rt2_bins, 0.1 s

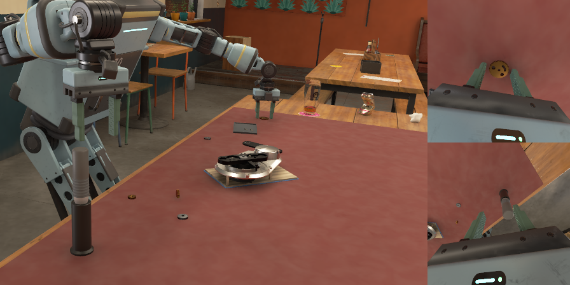R 426 -695 263, 0 1 -100, -51 -86 -1, 60. L 480 648 14, 0 0 -100, 89 46 0, 54. Base. Camera 906 -1508 532, -28 92 -29, 95 31 6

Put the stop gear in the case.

0 128 128 128 128 128 128 115 128 128 128 128 128 128 175 128 128 128
